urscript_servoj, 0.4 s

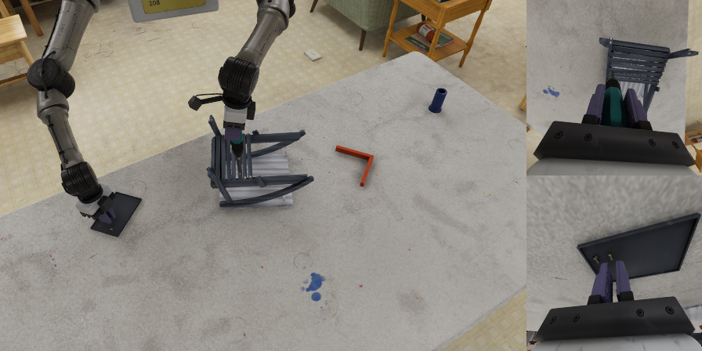R joints 62 31 -80 46 82 -64 -40, 656 -336 34, 9 11 -99, -79 62 0, 10. L joints 96 9 -104 45 -67 82 -70, 688 71 320, -5 -17 -98, -97 25 1, 30. Torso joints 378. Base. Camera 1458 -31 1064, -62 14 -77, 25 97 -2
servoj([1.0855, 0.5469, -1.3974, 0.7953, 1.4328, -1.1089, -0.6934]) # right
rq_move(229) # right
servoj([1.6813, 0.1495, -1.8138, 0.7840, -1.1757, 1.4335, -1.2292]) # left
rq_move(174) # left
set_torso([0.378])
set_base([0.000, 0.000, 0.0000])

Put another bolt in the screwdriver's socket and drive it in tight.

servoj([1.0708, 0.5052, -1.3864, 0.7085, 1.4420, -1.0925, -0.7621]) # right
rq_move(228) # right
servoj([1.6623, 0.1255, -1.8146, 0.7344, -1.1803, 1.4313, -1.2541]) # left
rq_move(254) # left
